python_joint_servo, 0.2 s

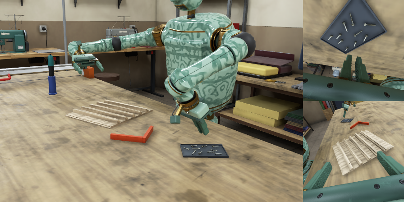R joints 75 66 -65 83 -62 89 -111, 533 -278 166, 0 92 -40, 100 -1 -2, 110. L joints 112 52 -125 64 -113 124 -39, 475 471 67, -54 1 -84, -3 -100 1, 11. Torso joints 214. Base. Camera 1206 1175 439, -57 -78 -26, -81 58 2
right.servo_j([1.314, 1.146, -1.128, 1.448, -1.076, 1.562, -1.943])
right.gripper.move(0.110)
left.servo_j([1.963, 0.909, -2.185, 1.123, -1.964, 2.173, -0.677])
left.gripper.move(0.011)
torso.move(0.214)
base.move(0.000, 0.000, 0.000)

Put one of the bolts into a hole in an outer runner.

right.servo_j([1.311, 1.143, -1.123, 1.447, -1.073, 1.563, -1.965])
left.servo_j([1.963, 0.910, -2.184, 1.125, -1.964, 2.172, -0.677])
